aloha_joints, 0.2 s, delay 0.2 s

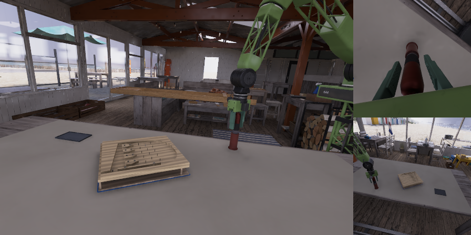R joints -11 56 107 1 18 71, 822 146 116, -1 0 -100, -87 -48 0, 57. Torso joints 816. Base. Camera 1189 952 379, -8 -96 -26, -100 7 5
[-0.186, 0.977, 1.867, 0.021, 0.310, 1.233, 0.54, 0.816, 0.000, 0.000, 0.000]

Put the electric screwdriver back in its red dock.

[-0.186, 0.967, 1.870, 0.021, 0.316, 1.233, 0.54, 0.816, 0.000, 0.000, 0.000]
